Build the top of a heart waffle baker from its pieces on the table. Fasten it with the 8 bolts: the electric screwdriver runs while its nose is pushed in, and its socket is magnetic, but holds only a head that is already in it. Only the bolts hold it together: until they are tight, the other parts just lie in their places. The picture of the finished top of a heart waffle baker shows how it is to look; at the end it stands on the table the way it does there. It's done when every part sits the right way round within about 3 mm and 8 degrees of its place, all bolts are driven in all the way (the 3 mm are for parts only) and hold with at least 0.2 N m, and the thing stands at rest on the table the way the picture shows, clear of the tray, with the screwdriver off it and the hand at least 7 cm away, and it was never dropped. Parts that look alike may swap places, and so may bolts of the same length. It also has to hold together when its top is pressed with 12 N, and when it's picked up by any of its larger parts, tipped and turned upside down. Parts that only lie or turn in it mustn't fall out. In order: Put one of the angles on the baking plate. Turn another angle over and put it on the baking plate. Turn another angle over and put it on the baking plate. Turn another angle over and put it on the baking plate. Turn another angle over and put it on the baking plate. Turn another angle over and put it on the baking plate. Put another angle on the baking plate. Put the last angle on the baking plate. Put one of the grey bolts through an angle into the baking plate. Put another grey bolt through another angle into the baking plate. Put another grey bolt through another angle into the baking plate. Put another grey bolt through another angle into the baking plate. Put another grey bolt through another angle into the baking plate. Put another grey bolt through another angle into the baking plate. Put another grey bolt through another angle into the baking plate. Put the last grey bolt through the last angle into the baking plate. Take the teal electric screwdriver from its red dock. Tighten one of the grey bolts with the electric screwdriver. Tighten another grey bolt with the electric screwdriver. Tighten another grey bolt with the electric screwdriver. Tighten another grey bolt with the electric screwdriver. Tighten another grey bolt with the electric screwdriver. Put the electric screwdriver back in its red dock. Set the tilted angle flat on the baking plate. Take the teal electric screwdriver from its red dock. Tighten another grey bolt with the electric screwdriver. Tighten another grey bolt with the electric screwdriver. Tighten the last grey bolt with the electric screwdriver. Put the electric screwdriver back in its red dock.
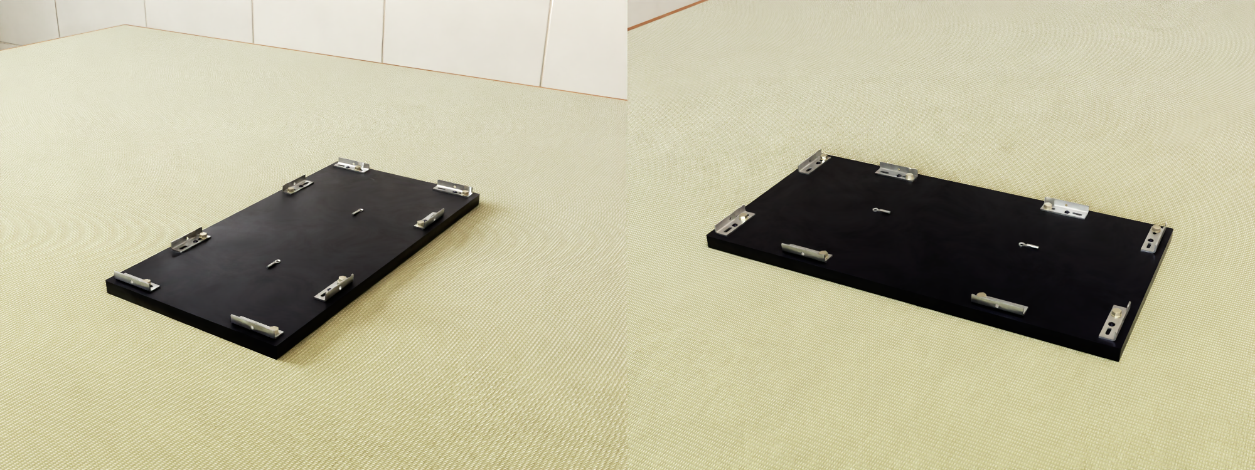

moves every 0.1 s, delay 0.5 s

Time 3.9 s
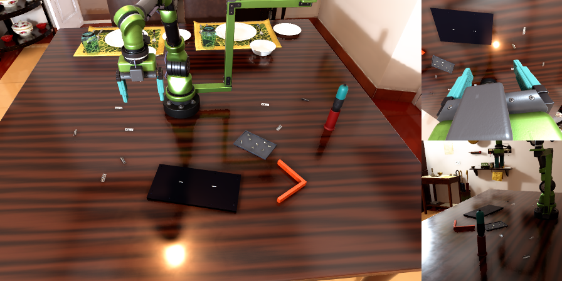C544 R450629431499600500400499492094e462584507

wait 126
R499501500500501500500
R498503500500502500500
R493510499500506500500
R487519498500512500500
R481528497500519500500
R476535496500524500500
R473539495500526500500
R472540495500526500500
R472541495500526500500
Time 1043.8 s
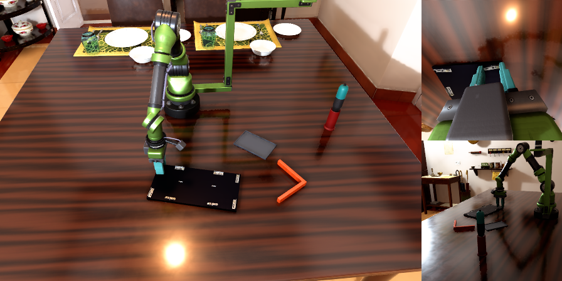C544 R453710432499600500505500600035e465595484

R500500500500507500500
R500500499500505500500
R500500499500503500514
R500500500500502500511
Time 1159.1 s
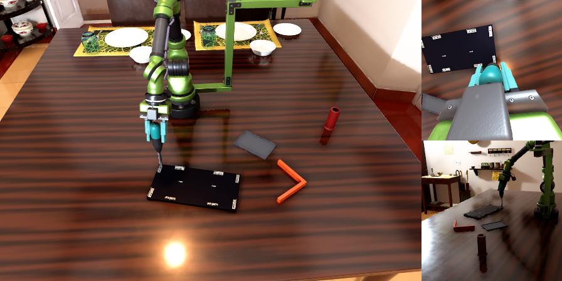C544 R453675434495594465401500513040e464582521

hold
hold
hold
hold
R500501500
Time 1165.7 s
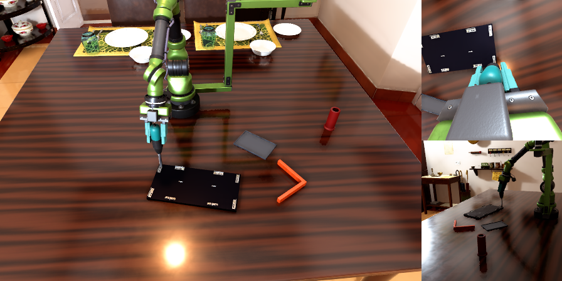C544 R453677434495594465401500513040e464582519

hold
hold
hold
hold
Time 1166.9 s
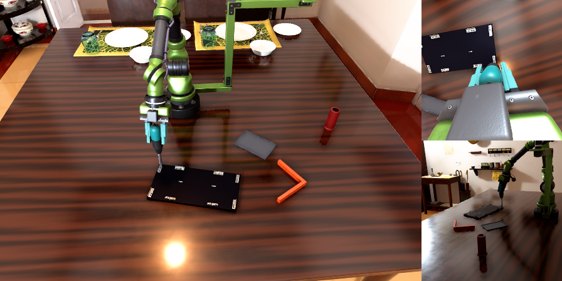C544 R453677434495594465401500513040e464582519

hold
hold
hold
R501504500500500501500
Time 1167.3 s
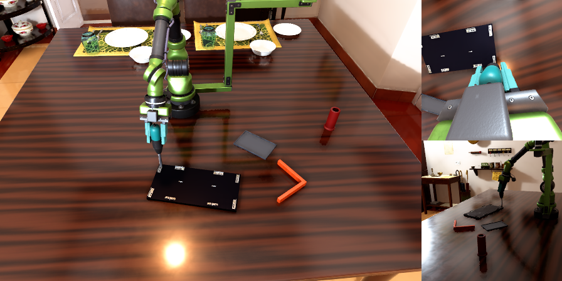C544 R453677434495594465401500513040e464582519

R504500500500500503500
R508498499501500505500
R511500499501500509500
R515502499501500512500
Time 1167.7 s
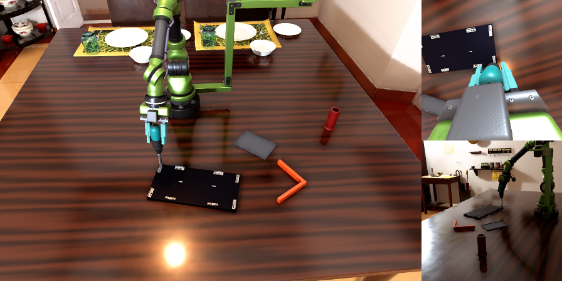C544 R453677434495594465401500513040e464582519

R516503499502500513500
R516504498502500513500
R515504498502499513500
R514504497502499511500
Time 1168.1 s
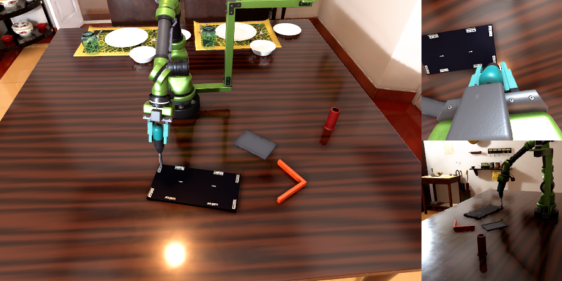C544 R454676434491594466401495513040e465582519

R510503498501500508500
R506501499500500505500
R503500500
R502499500
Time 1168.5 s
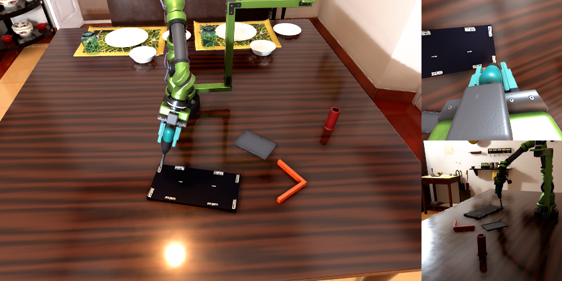C544 R462677433469590469405471513040e468582516

R502497499
R502494499
R500492500500500499500
R498490500500500497500
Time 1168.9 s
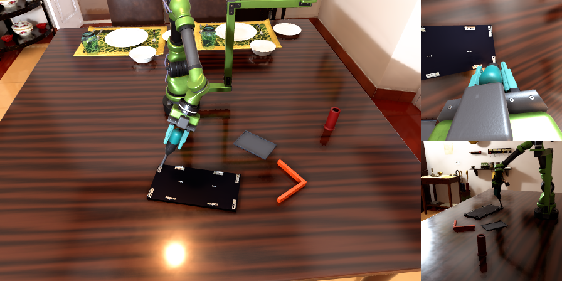C544 R466678432459586470409460512040e471584510

R495485500499499493500
R495482500499498490500
R501486499500496489500
R509491497500493488500
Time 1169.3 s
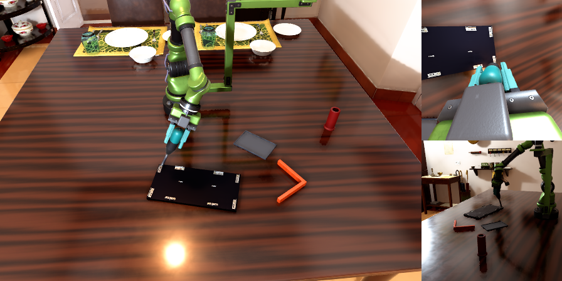C544 R466677432459586470409461512040e471584511

R515494495500491488500
R518495495500491488500
R516497495499491488500
R511498496498493490500
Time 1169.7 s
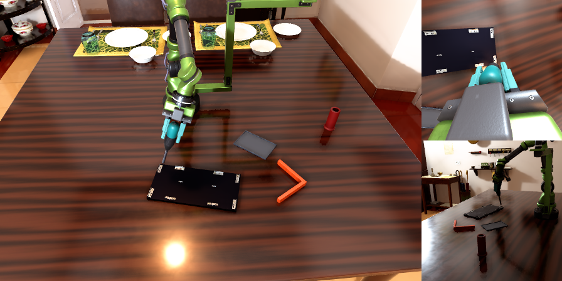C544 R465671432471590468404473510040e468582517

R506499498499496494500
R502499499500498497500
hold
R500499500
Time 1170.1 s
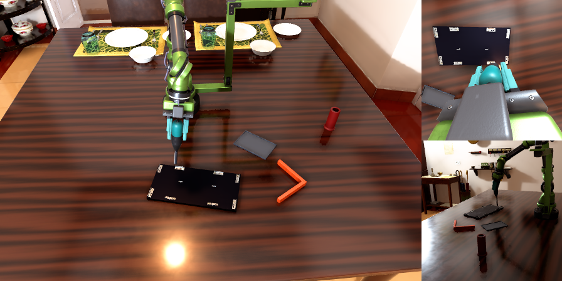C544 R472669430493594466400491497040e467582519

hold
hold
hold
hold
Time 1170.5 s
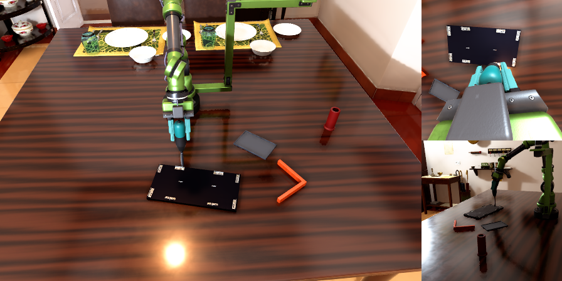C544 R474669429503594465400500492040e466582519

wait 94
R500499499
R499500498502500499500
R496503495505500497500
R494505492507500496500
R494506489509500495500
R494507488510500495500
R493508488510500495500
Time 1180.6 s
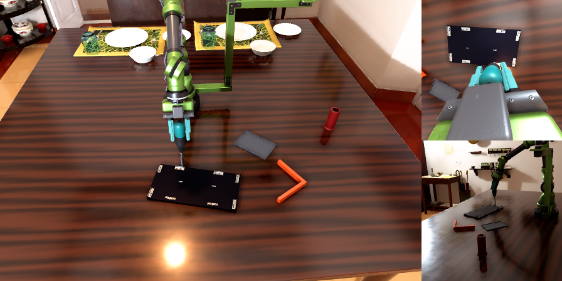C544 R474669429503594466400500492040e466582519

R493508489509500495500
R494508490509500495500
R496507491508500496500
R497504494505500497500
